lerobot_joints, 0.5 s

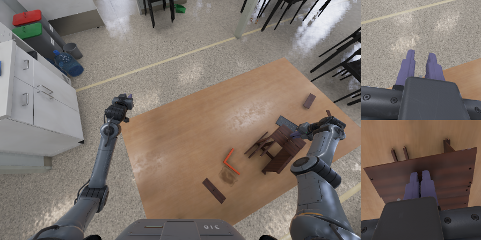R joints 34 38 41 30 -7 -80 5, 418 -744 174, 0 0 -100, -78 -63 0, 7. L joints 6 20 -6 105 -3 -55 14, 621 317 323, 82 11 -57, 1 -99 -17, 22. Torso joints 595. Base. Head 0 68. Camera 217 0 943, 38 0 -93, 0 -100 0
{"right_j1.pos": 34.1, "right_j2.pos": 37.7, "right_j3.pos": 40.5, "right_j4.pos": 30.5, "right_j5.pos": -6.7, "right_j6.pos": -79.7, "right_j7.pos": 4.6, "right_grip.pos": 7, "left_j1.pos": 5.8, "left_j2.pos": 19.7, "left_j3.pos": -6.4, "left_j4.pos": 104.9, "left_j5.pos": -3.0, "left_j6.pos": -55.2, "left_j7.pos": 14.0, "left_grip.pos": 23, "t1.pos": 594.7, "forward.pos": 0.0, "left.pos": 0.0, "turn_left.pos": 0.0, "pan.pos": 0.1, "tilt.pos": 68.0}

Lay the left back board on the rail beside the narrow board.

{"right_j1.pos": 34.4, "right_j2.pos": 37.8, "right_j3.pos": 40.2, "right_j4.pos": 29.2, "right_j5.pos": -6.5, "right_j6.pos": -78.7, "right_j7.pos": 4.6, "right_grip.pos": 0, "left_j1.pos": 5.8, "left_j2.pos": 19.7, "left_j3.pos": -6.4, "left_j4.pos": 104.9, "left_j5.pos": -3.0, "left_j6.pos": -55.2, "left_j7.pos": 14.0, "left_grip.pos": 23, "t1.pos": 594.6, "forward.pos": 0.2, "left.pos": -0.1, "turn_left.pos": 0.0, "pan.pos": 0.1, "tilt.pos": 68.0}
